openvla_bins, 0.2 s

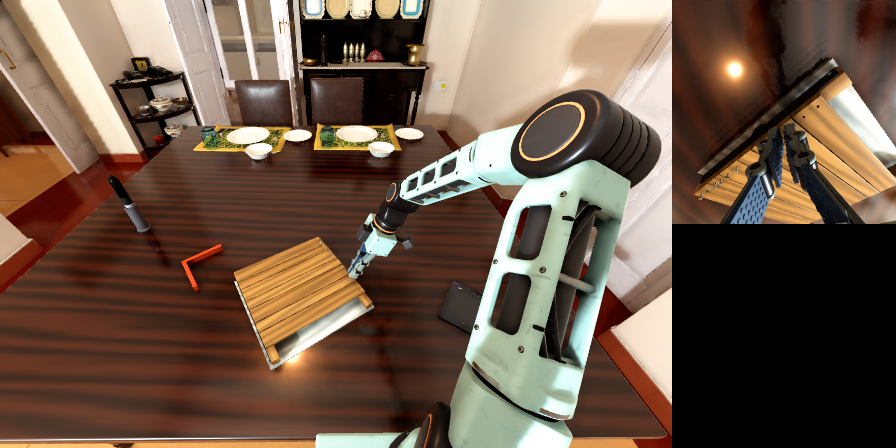R 56 138 779, -37 72 58, 7 65 -76, 6. Base. Camera 688, 0 -75 -66

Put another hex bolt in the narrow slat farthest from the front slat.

127 129 129 128 128 128 0 128 128 128
